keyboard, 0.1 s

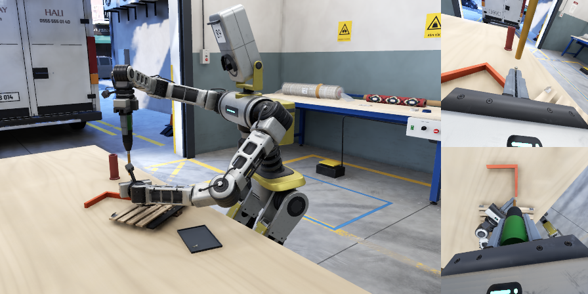R -349 266 1338, 0 100 0, 14 1 99, 37. L -343 473 1328, -37 16 92, 93 0 37, 2. Base. Camera 1306, 0 24 97, 100 1 0

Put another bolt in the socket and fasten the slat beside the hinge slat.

R> d1 f5 w1 x37 L> x2
